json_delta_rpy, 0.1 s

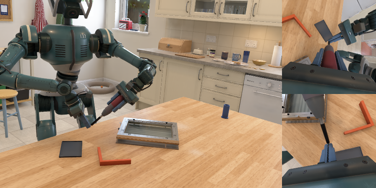R 460 -13 96, 16 47 -87, 94 -34 0, 2. L 500 92 193, -24 -67 -71, -81 -26 52, 35. Base. Camera 1623 -395 614, -84 47 -28, 47 88 7

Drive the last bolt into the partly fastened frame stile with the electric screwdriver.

{"right": {"grip": 0.00}, "left": {"position": {"x": 0.2, "y": 0.4, "z": -0.2}, "rotation": {"roll": 0.7, "pitch": 1.9, "yaw": 2.1}, "grip": 0.01}}
